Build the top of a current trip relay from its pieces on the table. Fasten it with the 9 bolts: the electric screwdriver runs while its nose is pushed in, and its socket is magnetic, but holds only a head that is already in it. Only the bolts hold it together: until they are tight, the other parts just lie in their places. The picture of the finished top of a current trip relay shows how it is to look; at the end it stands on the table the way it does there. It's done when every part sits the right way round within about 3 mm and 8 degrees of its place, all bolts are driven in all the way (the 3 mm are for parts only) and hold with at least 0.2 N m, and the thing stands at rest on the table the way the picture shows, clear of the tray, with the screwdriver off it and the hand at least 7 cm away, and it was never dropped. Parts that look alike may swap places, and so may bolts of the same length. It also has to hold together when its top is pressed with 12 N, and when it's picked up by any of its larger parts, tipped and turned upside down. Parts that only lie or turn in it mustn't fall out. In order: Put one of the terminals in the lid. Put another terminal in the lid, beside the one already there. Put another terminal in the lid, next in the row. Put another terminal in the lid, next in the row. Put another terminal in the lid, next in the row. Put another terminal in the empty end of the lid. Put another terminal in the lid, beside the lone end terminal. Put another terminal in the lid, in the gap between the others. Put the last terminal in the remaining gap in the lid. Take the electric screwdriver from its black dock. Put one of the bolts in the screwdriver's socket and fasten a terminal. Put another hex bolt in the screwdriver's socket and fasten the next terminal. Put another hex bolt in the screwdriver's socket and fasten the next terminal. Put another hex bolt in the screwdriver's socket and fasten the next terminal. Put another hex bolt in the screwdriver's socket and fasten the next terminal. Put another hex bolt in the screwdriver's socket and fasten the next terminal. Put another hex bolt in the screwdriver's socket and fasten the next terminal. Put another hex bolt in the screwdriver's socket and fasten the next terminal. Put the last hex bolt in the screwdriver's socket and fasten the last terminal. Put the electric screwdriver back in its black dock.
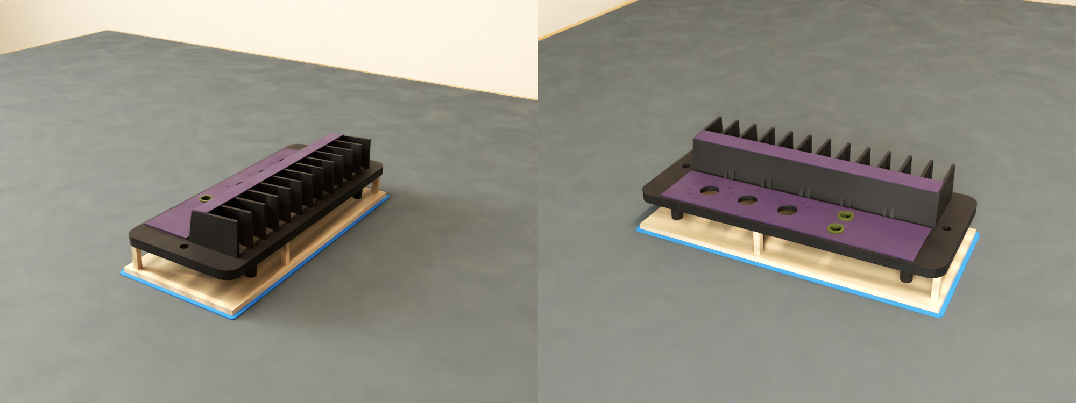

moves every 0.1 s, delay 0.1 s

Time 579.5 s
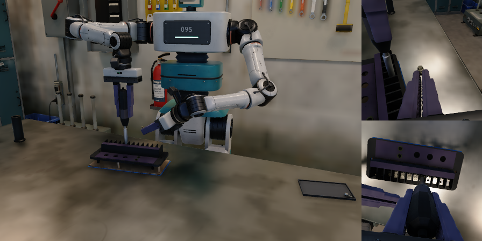C518 R450584526500600499403501525033e396506578 L466601534428550549550487586004e579564539

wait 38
R500502501
R500501501
R500496500
R500491499
R500483499
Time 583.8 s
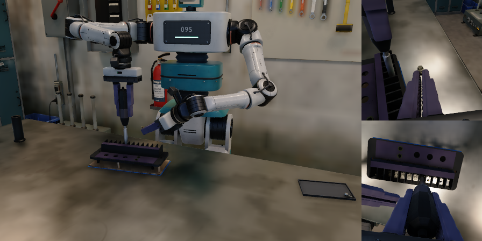C518 R450583526501600499403501526033e396506578 L466601534429550549550487586004e579564539

R500475499
R501471501500502500500
R503469503501504499500
R506467506502509496500 L500500500
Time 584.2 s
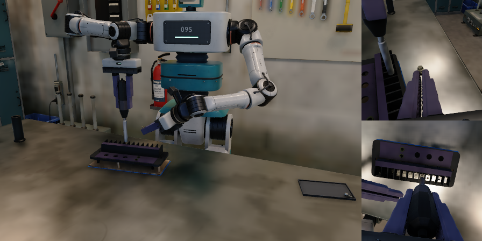C518 R451572526501600500404501528033e396501579 L466601534428550549550487586004e579564539

R509465510503514493500
R511466513504518492500e496487509
R514470514506520491500
R513480512505517492500
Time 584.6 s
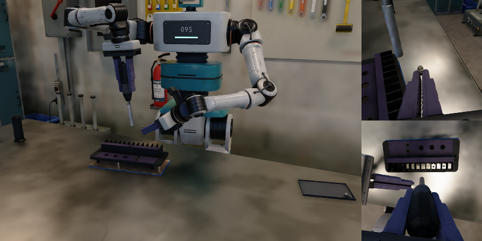C518 R455557531512599503413509549033e394496583 L466601534428550549550487586004e579564539

R510492508503511495500
R506501504502505498500
R503505502501502499500
R501505501
